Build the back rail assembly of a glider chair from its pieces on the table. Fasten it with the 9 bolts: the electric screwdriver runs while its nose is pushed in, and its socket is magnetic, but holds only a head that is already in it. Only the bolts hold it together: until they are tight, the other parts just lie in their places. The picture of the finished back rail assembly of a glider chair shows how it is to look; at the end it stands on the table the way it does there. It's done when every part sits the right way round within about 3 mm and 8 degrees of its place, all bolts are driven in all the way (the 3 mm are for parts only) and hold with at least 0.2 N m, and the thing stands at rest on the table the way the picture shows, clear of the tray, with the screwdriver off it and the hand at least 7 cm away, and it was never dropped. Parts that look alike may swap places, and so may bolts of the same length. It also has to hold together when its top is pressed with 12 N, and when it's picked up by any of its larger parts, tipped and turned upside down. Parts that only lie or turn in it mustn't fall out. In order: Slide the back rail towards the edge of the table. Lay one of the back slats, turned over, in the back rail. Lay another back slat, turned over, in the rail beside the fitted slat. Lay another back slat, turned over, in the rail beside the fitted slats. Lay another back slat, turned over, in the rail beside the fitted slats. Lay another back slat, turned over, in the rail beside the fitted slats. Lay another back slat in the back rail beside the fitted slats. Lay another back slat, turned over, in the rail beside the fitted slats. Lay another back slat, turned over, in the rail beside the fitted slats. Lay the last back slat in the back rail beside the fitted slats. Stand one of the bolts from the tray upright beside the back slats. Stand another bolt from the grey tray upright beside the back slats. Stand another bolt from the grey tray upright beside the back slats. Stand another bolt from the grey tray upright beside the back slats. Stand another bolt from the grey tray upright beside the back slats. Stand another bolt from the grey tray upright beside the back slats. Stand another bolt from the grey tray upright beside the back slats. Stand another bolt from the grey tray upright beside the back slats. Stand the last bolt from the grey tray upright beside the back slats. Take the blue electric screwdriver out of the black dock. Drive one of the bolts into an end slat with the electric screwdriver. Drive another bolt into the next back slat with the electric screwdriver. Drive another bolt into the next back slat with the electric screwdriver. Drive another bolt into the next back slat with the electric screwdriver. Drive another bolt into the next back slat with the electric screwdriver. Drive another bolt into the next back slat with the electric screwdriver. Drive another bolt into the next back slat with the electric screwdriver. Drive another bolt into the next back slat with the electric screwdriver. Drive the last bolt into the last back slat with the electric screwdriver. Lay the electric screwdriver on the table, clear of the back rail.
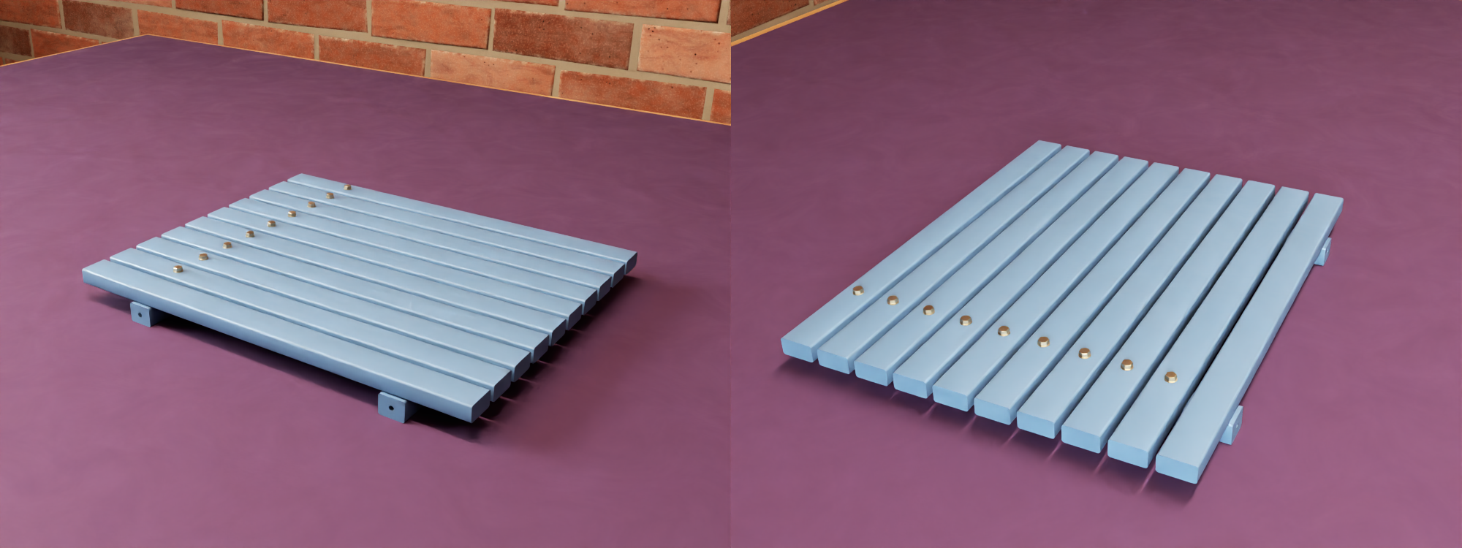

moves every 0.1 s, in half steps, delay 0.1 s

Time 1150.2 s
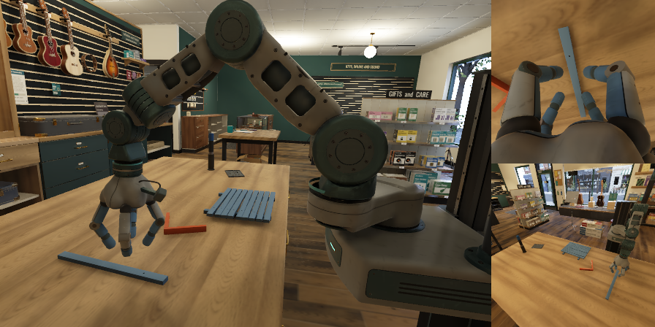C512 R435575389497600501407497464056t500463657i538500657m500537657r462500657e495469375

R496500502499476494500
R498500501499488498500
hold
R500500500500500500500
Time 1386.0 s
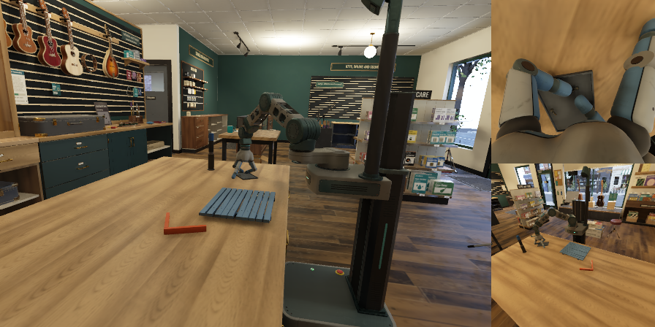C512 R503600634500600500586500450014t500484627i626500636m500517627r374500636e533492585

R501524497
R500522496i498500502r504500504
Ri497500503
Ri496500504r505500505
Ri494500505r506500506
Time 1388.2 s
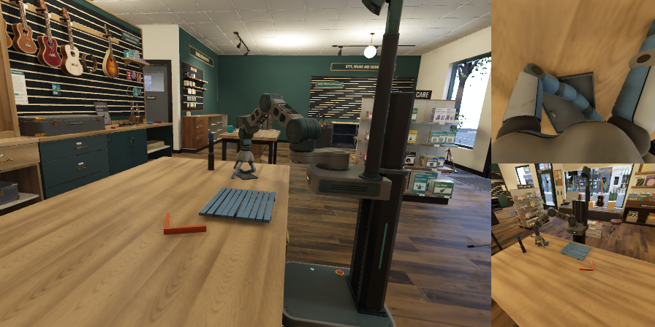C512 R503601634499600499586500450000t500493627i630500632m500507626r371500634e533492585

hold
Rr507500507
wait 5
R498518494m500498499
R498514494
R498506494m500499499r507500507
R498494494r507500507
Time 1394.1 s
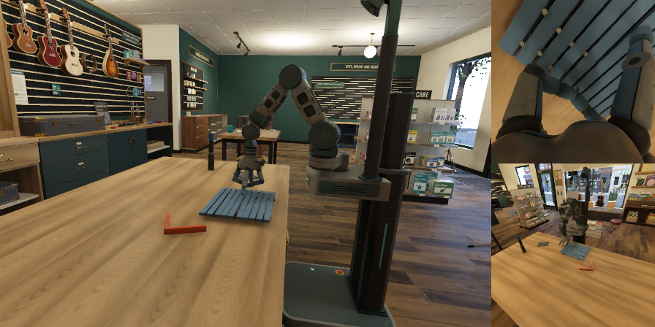C512 R506590533497599487402500519000t500494627i616500645m500507627r381500643e547467526

R498516501503498501500
R498514501
R500512500
R500508500
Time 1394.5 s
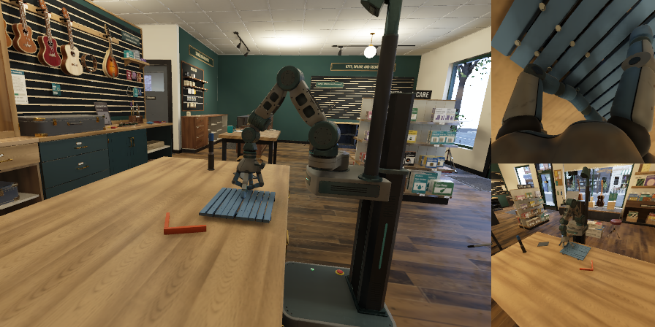C512 R506594533497599489402499518000t500494627i616500645m500507627r381500643e545469527

R498506501
hold
hold
hold
hold
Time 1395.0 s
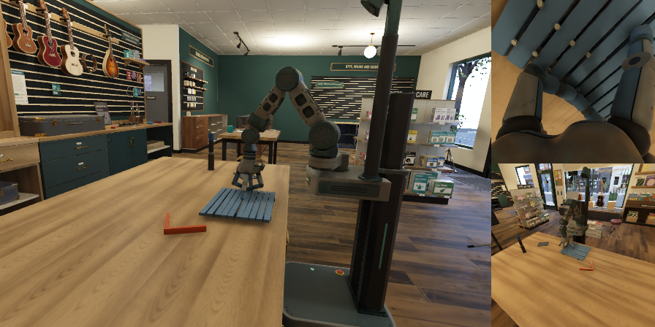C512 R506594533497599489402499518000t500494627i616500645m500507627r381500642e544469527

hold
hold
Rr499500499
Rm500499500r500500499
Rt500499500m500501500r501500500
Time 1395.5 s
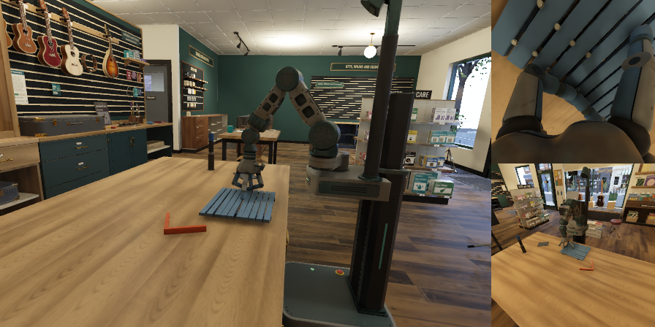C512 R506594533497599489402499518000t500494627i616500645m500507627r380500642e544469527

Rt500497500m500503500r501500501
Rt500495500m500505500
Rt500495500
Rt500497500
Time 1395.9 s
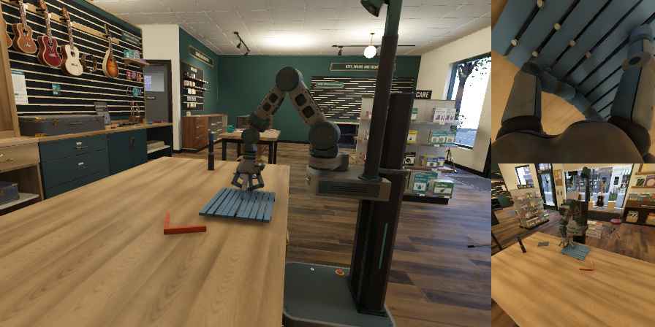C512 R506594533497599489402499518004t500489627i616500645m500511627r381500642e544469527

hold
hold
hold
Rt500499500m500501500r499500500
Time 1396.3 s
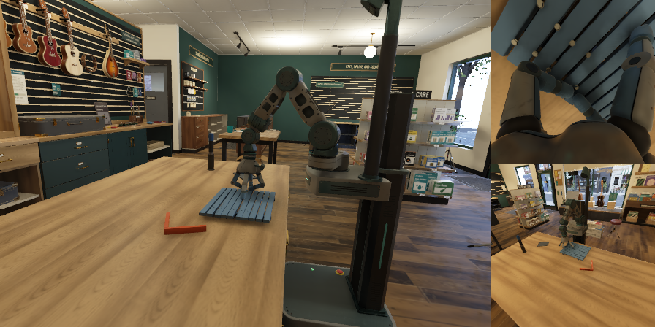C512 R506594533497599489402499518006t500488627i616500645m500512627r381500642e544469527

Rt500496500i504500497m500504500r498500499
Rt500496500i506500495r495500496
Ri506500495r494500494
Ri505500496r496500496
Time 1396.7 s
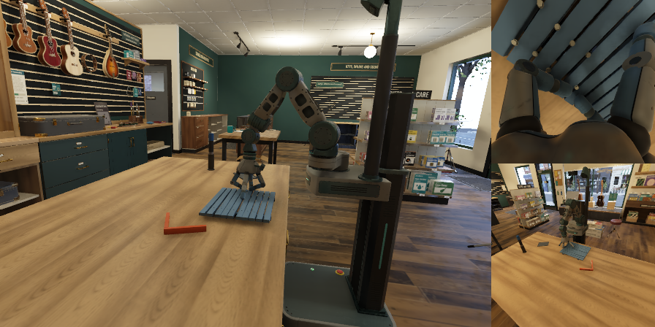C512 R506594533497599489402499518013t500484627i621500641m500516627r377500639e544469527

R502496499r499500499
R502490499
R502478504506500498500
R500462511514500496500
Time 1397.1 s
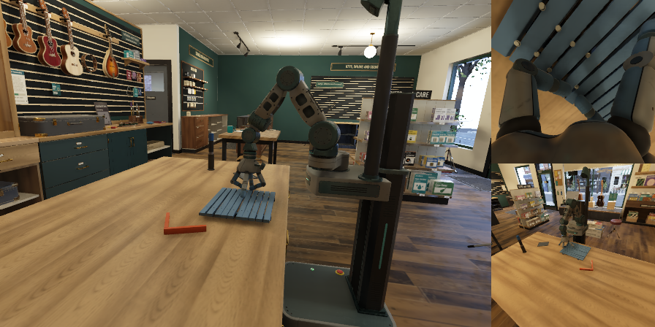C512 R506592534498599490402499518014t500484627i624500638m500516627r376500638e546468526

R501456513516500496500
R503464512514500496500
R501480508510500498500
R499492503
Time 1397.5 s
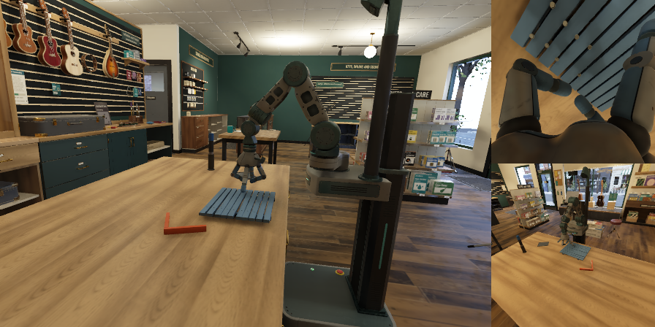C512 R507585536499600500402500518014t500484627i624500638m500516627r376500638e551465521

hold
hold
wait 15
R501500502500502500500t500498500m500502500
R499498509500508500500
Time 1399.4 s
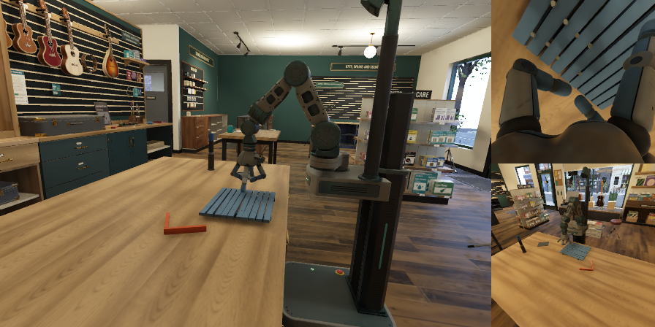C512 R506584536500600500402500518014t500484627i624500638m500516627r376500638e551465520

R499496522500516500500
R496498541500530500500
R493498560500544500500
R492496577500556500500
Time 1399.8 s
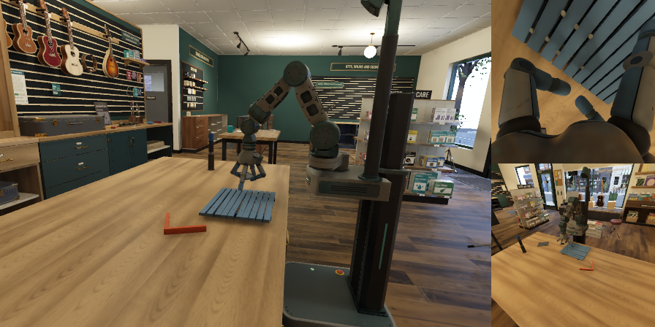C512 R506584542500600500406500534017t500482627i624500638m500518627r376500638e549465525

R491496586500562500500
R492498588500566500500
R489500587500568500500
R489502587500566500500
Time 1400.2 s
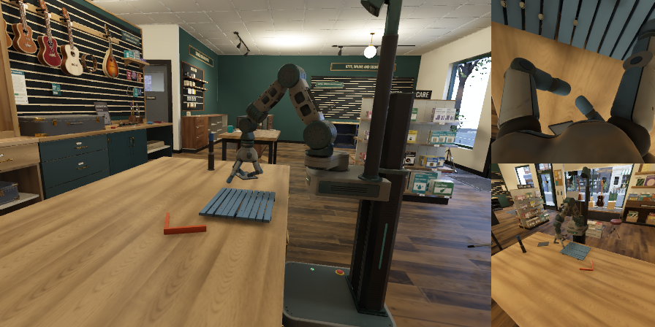C512 R504583563500600500437500578018t500482627i624500638m500518627r376500638e545467535

R489502587500566500500e482520549
R489502587500566500500
R491500586500566500500
R490500589503566501500
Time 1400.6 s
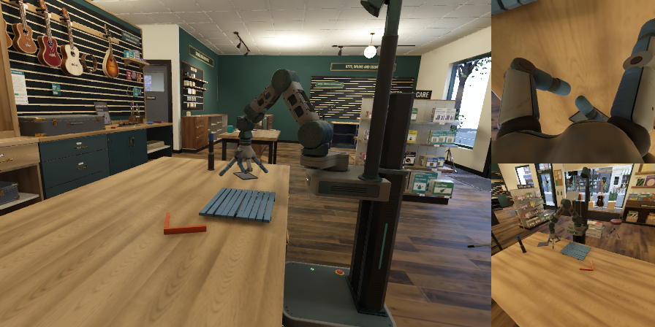C512 R502584579500600500476500597018t500482627i624500638m500518627r376500638e541471546

R489500587503566501500
R491502586500566500500
R493506586500564500500
R492512579501560502500
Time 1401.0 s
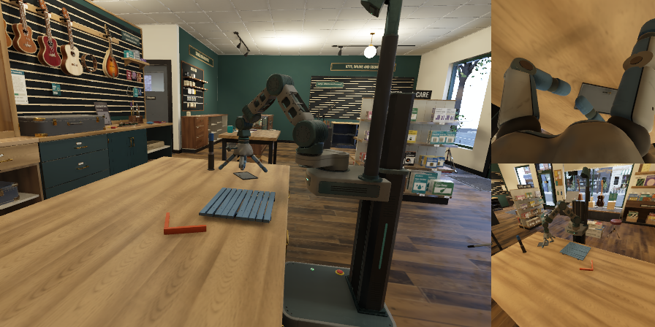C512 R500584598501600500525500597018t500482627i624500638m500518627r376500638e537475558

R495518570501554502500
R496522558501542502500
R497524545503530501500
R498518527502520499500
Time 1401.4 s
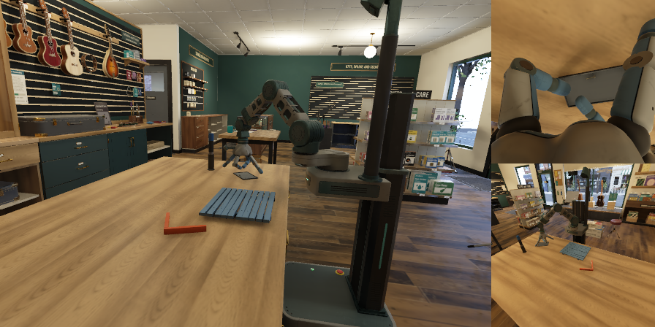C512 R499588612500600500558500581018t500482627i624500638m500518627r376500638e534480568

R497512514500512500500
R499504507
hold
hold
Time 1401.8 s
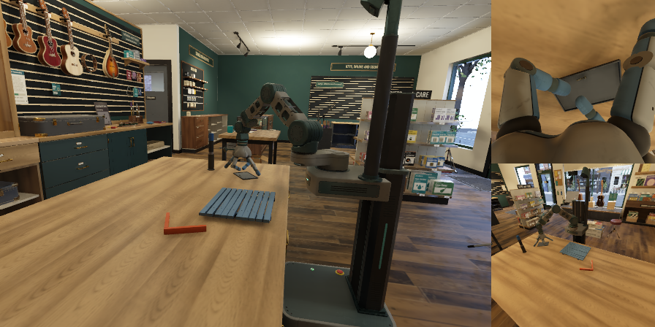C512 R498590615500600500564500577018t500482627i624500638m500518627r376500638e533481570

hold
hold
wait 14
R500502500500502500500t500493500m500507500
R500504504500506500500t500491500m500509500
